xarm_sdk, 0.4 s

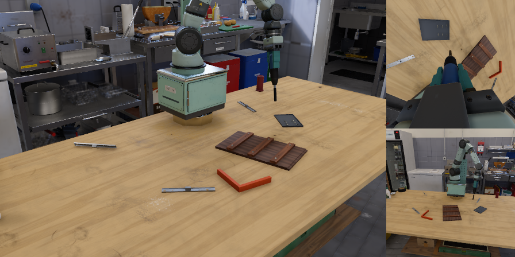R 267 239 271, 23 -12 -96, 87 -42 26, 35. Camera 1220 -1065 647, -69 60 -40, 66 75 0
arm.set_servo_cartesian([267.3, 239.1, 270.6, 164.8, 0.2, 64.1])
arm.set_gripper_position(318)

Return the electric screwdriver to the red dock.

arm.set_servo_cartesian([211.9, 320.3, 274.5, 168.7, 0.3, 77.5])
arm.set_gripper_position(236)
